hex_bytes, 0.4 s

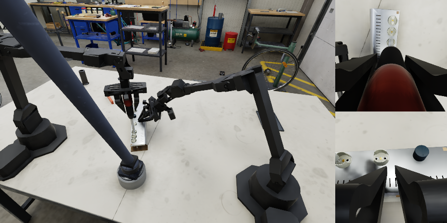R -124 519 618, -70 71 -9, -14 -1 99, 10. L -147 401 541, 3 100 -1, -99 2 -15, 34. Camera 571, 0 60 80, 100 -1 0

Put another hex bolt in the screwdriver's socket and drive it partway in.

800800800800800800DB5809806827809801802A4A
